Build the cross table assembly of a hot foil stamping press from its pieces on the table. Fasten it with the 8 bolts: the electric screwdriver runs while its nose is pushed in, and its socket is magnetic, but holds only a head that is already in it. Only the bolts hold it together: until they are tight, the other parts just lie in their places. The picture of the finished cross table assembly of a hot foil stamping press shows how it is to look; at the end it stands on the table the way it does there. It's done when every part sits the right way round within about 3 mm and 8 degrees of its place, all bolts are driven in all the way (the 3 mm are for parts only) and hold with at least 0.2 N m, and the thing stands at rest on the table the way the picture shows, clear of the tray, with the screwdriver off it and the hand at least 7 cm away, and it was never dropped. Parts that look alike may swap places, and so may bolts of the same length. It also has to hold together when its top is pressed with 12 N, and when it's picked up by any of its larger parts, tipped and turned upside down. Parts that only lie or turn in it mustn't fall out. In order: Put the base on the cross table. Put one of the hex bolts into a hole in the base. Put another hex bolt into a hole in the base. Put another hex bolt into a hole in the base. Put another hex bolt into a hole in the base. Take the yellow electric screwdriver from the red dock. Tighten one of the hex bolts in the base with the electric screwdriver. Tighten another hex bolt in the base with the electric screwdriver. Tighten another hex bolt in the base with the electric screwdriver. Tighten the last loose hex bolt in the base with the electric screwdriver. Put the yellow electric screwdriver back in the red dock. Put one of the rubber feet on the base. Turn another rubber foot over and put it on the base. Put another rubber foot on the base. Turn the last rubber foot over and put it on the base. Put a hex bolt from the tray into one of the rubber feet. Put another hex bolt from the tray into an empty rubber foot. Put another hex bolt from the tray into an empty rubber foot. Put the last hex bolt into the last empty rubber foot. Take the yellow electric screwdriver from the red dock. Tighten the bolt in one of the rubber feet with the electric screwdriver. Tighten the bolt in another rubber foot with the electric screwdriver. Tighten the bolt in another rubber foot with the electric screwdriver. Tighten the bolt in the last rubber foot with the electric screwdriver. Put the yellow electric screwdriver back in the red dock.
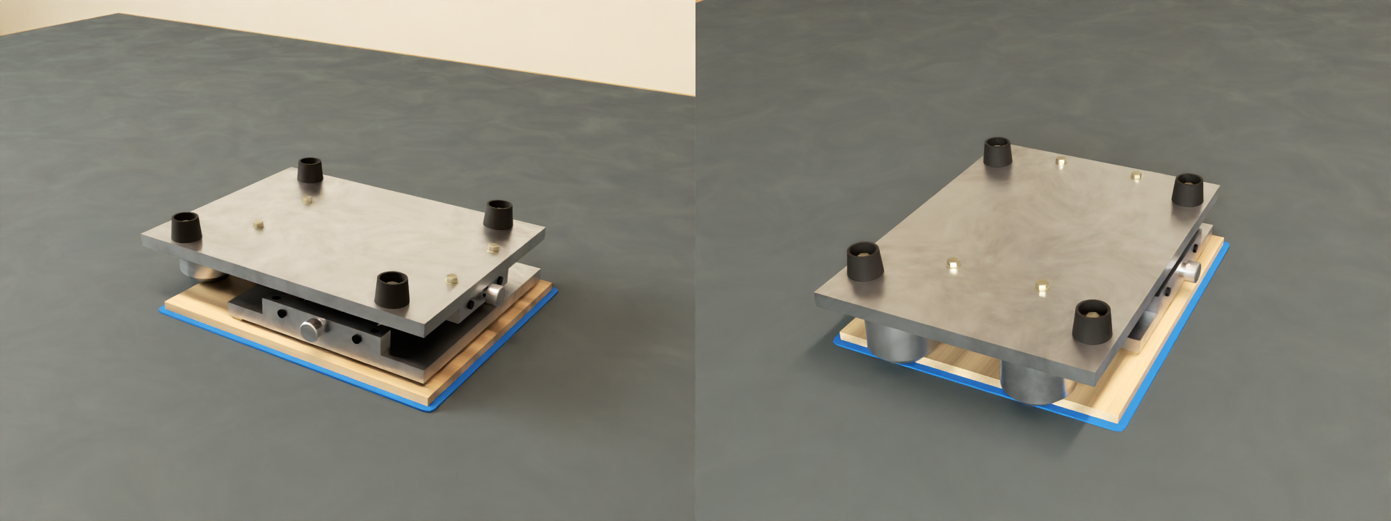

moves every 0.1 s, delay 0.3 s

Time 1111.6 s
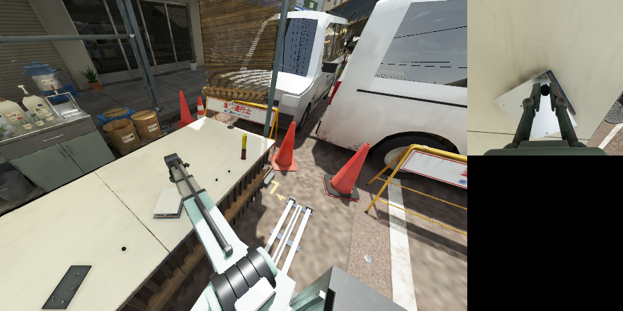C539 R415701413500600499590500456016e429643393 E446539

hold
hold
hold
hold
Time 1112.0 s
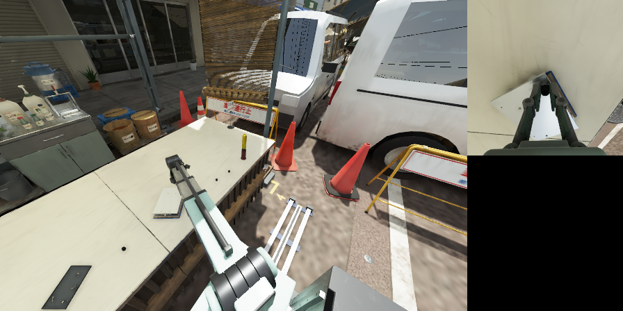C539 R415703413498600498590501456016e429644393 E446539

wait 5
R500501500
R501502500
R501503501
hold
hold
hold
hold
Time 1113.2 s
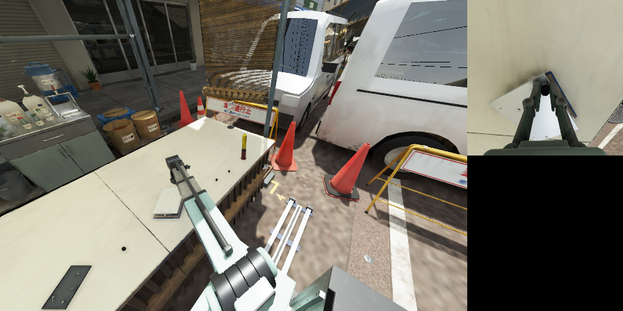C539 R415704413498600498590501456016e430645393 E446539

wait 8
R500501499
hold
hold
hold
hold
hold
hold
hold
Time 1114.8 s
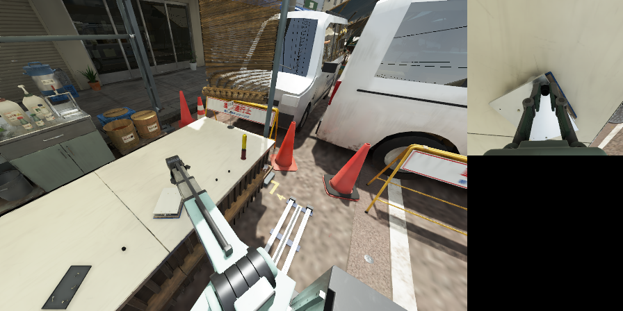C539 R415704413498600498590501456016e430645393 E446539

hold
hold
hold
hold
hold
R500501500
R500503500
R500504500
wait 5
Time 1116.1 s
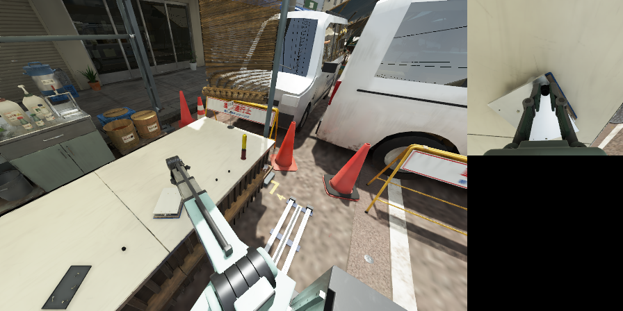C539 R415705413498600498590501456016e430646393 E446539

hold
hold
hold
hold
hold
R500501500500500500514
R500501500500500500511
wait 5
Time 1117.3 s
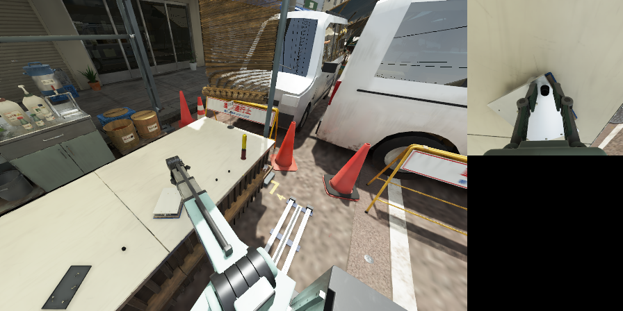C539 R415705413498600498590501456028e430646393 E446539

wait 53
R500499500
R500495500
R503488502498502501500
R508479504496503504500
R517474509493506508503
R527475516488509512500
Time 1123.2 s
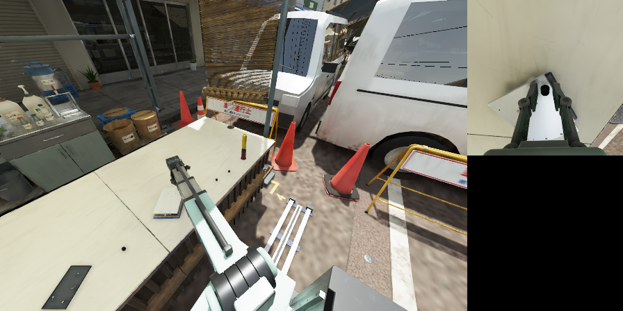C539 R415704413498600498590501456028e430645393 E446539

R537480522484512516500
R546487527482515519500
R552494529481516520500
R555499529480516521500
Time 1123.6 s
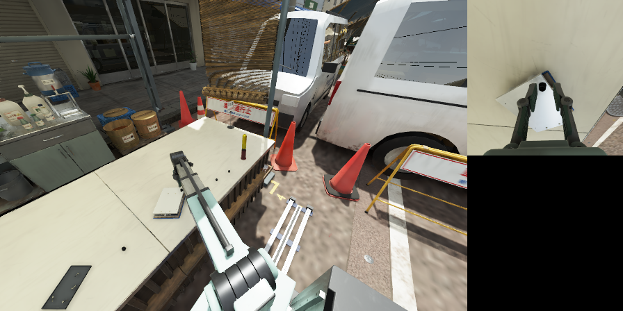C539 R420697416489599490587504450030e441639401 E446539

R555502530480516521500
R555505531480516521500
R555507532480516521500
R555511533479516521500
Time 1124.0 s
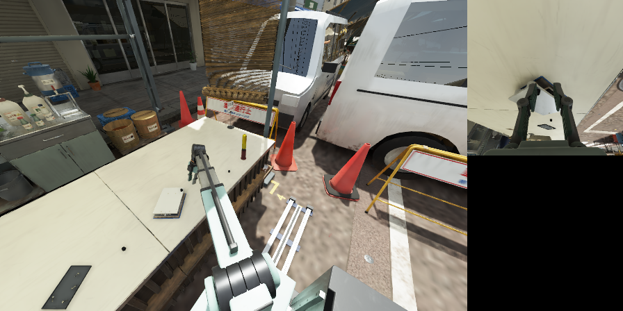C539 R436695425466590474575510435030e467643417 E446539

R554515532479516521500
R552520530480516521500
R547524527482515519500
R538528523484513516500
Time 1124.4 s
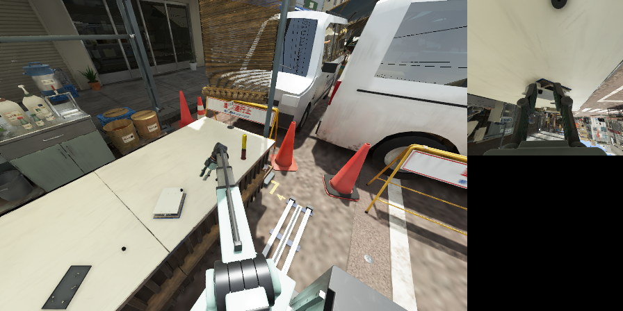C539 R454697435441572464560509420030e493655432 E446539

R527527517488510512500
R515523510492506508500
R507515504
hold
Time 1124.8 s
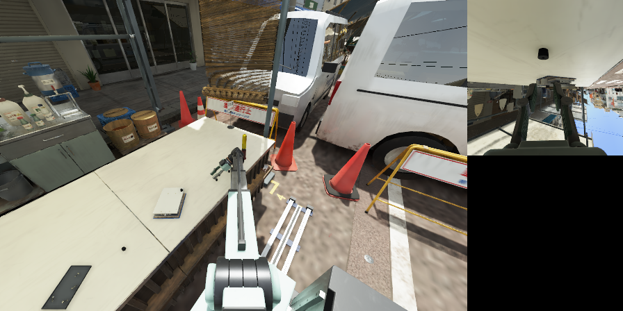C539 R468705443422551463545503411030e513672441 E446539

R501504500
R501502500500501500500
R500501500
hold
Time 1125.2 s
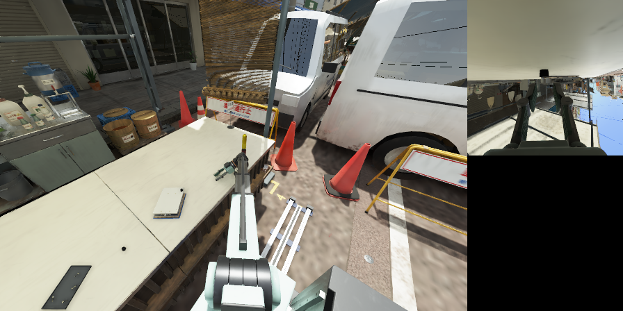C539 R471710445418545463541501409030e516677442 E446539

R500500500500500500500
R500500500
hold
hold
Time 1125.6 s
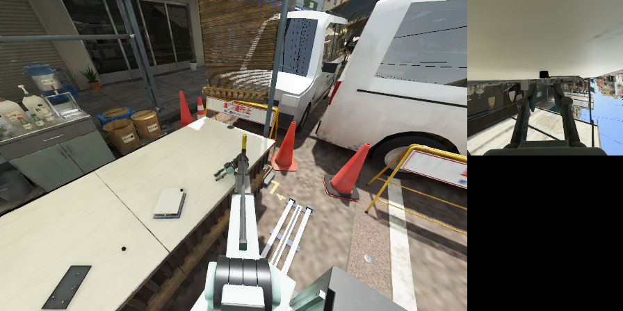C539 R471710445418545464541501409030e516678441 E446539

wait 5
R501502501
R501504501
R502508501
R503511501
R502513501
R502513501
R500510501
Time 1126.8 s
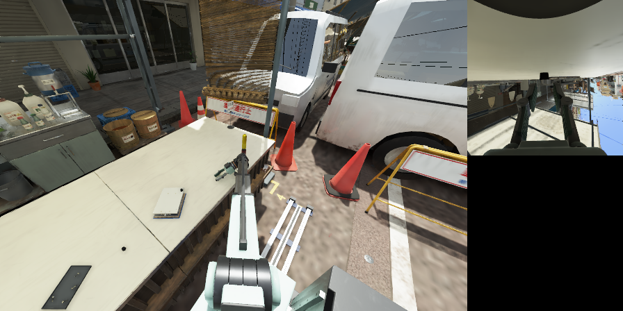C539 R471711445418545464541501409030e516679442 E446539

R500506500
R500503500
R500502500500500500483
hold
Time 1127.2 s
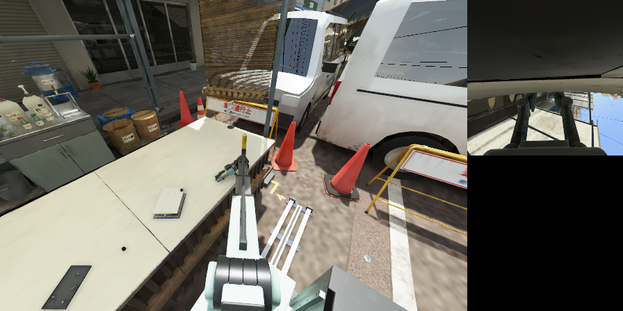C539 R472715446418544464541501409030e517682442 E446539

hold
hold
hold
hold
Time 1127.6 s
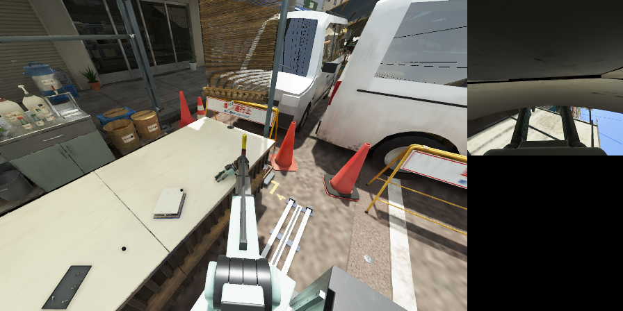C539 R472715446418544464541501409017e517683442 E446539

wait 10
R499501500
R499500500
R499497500501500496500
R499494500503500492500
R498491499507500484500
R497491499511500476500
R497493498514500469500
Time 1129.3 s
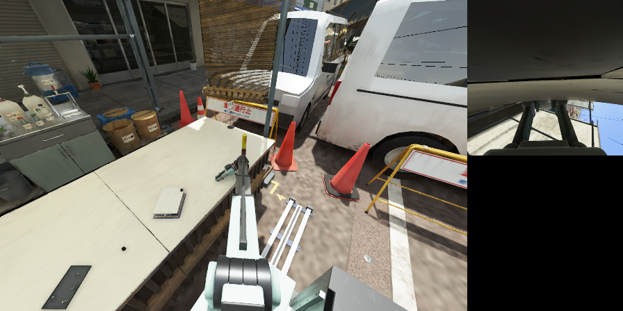C539 R472714446419547464541500409017e516681442 E446539

R496494498516500464500
R496496498517500461500
R495497498518500459500
R495499498519500459500
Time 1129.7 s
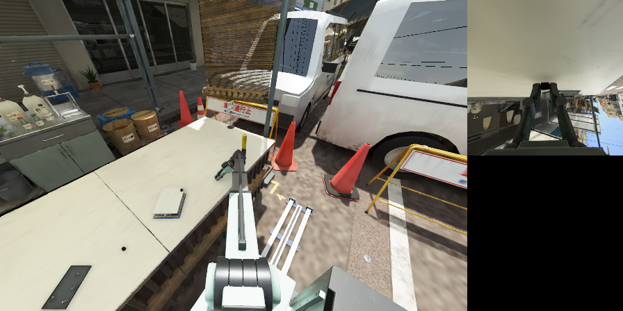C539 R471712445441576473541500409017e506666437 E446539

R496501498519500459500
R496502498519500459500
R495503498518500459500
R495504499517500462500
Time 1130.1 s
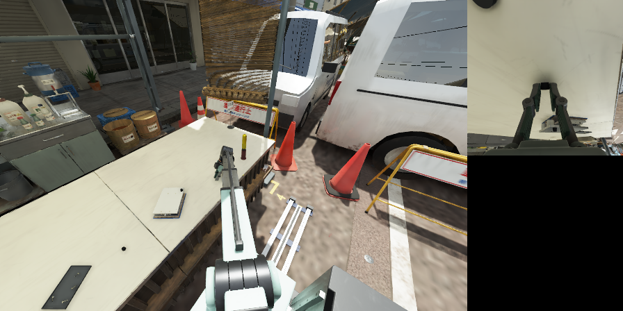C539 R469712444475596488541499409017e486654426 E446539

R495504499515500466500
R496505500512500473500
R497506499508500482500
R499506500505500489500
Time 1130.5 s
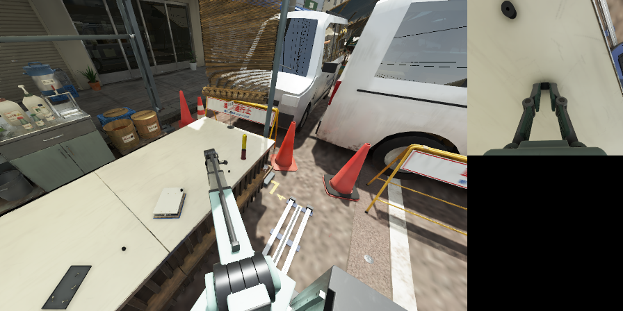C539 R468713444517598507541499409017e465654416 E446539

R500505499
hold
R500502499500500500514
R500502499499500500507
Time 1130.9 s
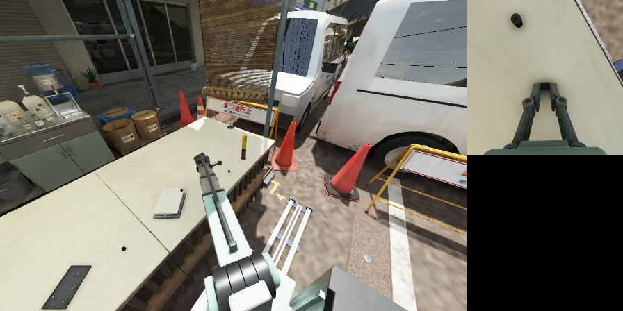C538 R464708443533593514541499409017e454651412 E446539

hold
hold
hold
R500501500499500502500
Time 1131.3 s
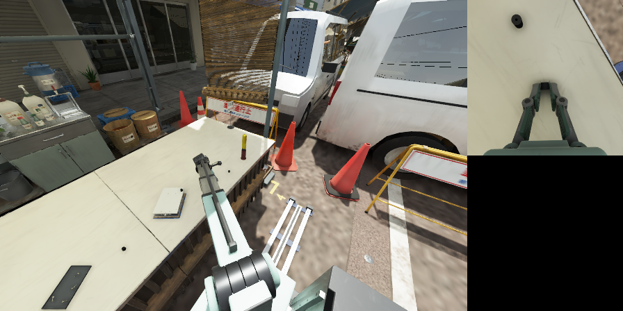C539 R467715444533593514541499409024e456658412 E446539

R500500501499500503500
R501499501496500509500
R502498501493500516500
R504497502489500525500
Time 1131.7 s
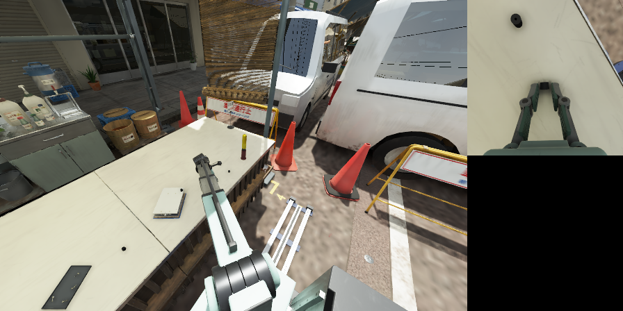C539 R467715443532594513541499409024e457657413 E446539

R505497503486500533500
R505497504484500538500
R506496504483500540500
R506496504482500541500
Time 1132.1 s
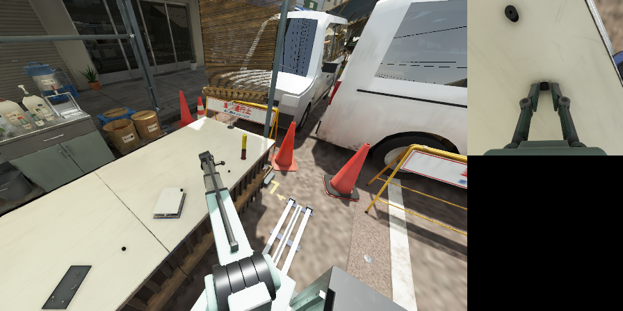C539 R468714444506600502541499409024e468654418 E446539

R507497503482500542500
R507498503482500542500
R507499503482500542500
R507500503483500541500
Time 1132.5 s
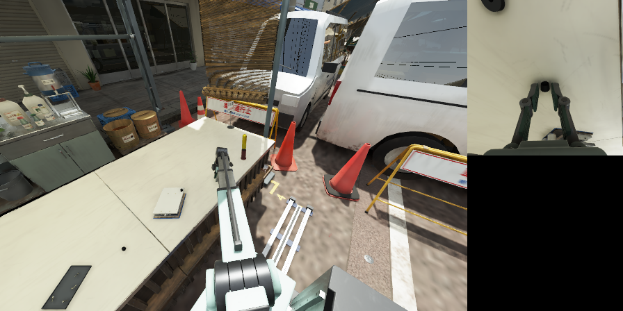C539 R470713445468594485541499409024e490656429 E446539

R506502503483500539500
R506502502486500533500
R504502502489500526500
R503501501493500517500
